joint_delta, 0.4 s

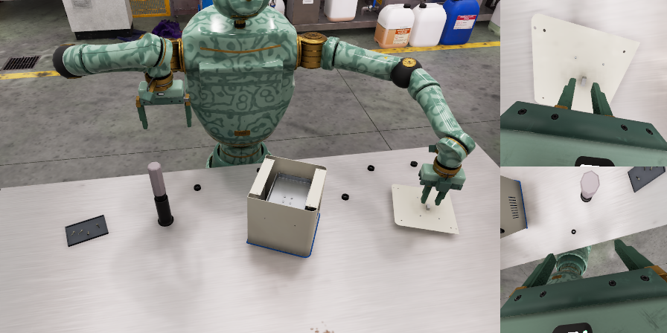R joints 126 53 -85 120 -113 129 -156, 416 -223 1050, 0 0 -100, 0 -100 0, 110. L joints 106 61 -111 59 -105 89 134, 553 547 819, -1 0 -100, 28 96 -1, 30. Torso joints 224. Base. Camera 1318 -66 1667, -75 6 -66, 8 100 0

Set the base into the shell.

R509499502499502507497500 L503493454497545451514500 T496 B500500500
